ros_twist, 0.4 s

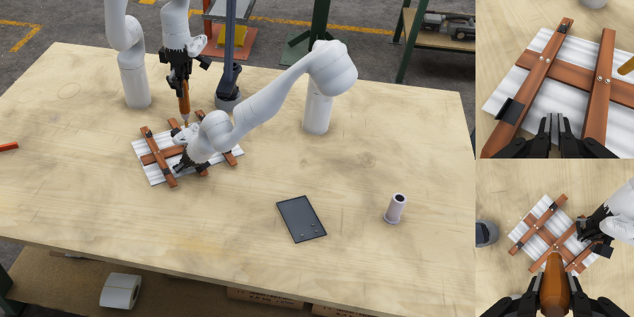R 262 -74 251, 0 1 -100, 99 -12 0, 30. L 369 -56 33, -31 -48 -82, -87 50 4, 8. Camera 1254 307 1014, -69 -15 -71, -21 98 0

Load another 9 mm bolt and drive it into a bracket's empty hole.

right_twist: {linear: {x: 0.000, y: 0.000, z: 0.000}, angular: {x: 0.00, y: 0.00, z: 0.00}}
right_gripper: {position: 0.000}
left_twist: {linear: {x: 0.000, y: 0.000, z: 0.000}, angular: {x: 0.00, y: 0.00, z: 0.00}}
left_gripper: {position: 0.009}
